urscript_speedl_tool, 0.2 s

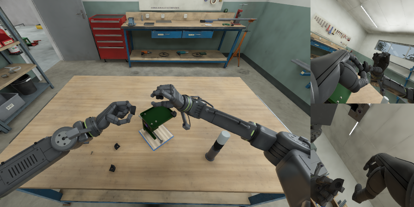R -16 261 291, -100 0 0, 0 -94 -34, 25, tips 13 13 91, 13 65 92, 5 36 62, -8 34 55, -18 32 50. L -70 302 264, 99 12 -6, -10 38 -92, 0, tips 16 -33 90, 16 -47 91, 6 -38 52, -8 -36 47, -18 -35 43. Base. Camera 670, 0 69 72, 100 0 0

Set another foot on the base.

speedl(in_tool([-0.001, -0.001, -0.002, 0.00, 0.00, 0.00]), a=5) # right
rq_move(175) # right
set_thumb([0.000, 0.000, 0.000]) # right
set_index([0.000, 0.000, 0.000]) # right
set_middle([0.000, 0.000, 0.000]) # right
set_ring([0.000, 0.000, 0.000]) # right
set_little([0.000, 0.000, 0.000]) # right
speedl(in_tool([0.065, -0.040, 0.075, 0.21, 0.25, -0.13]), a=5) # left
rq_move(255) # left
set_thumb([0.000, 0.000, 0.000]) # left
set_index([0.000, 0.000, 0.000]) # left
set_middle([0.000, 0.000, 0.000]) # left
set_ring([0.000, 0.000, 0.000]) # left
set_little([0.000, 0.000, 0.000]) # left
set_base([0.000, 0.000, 0.00])
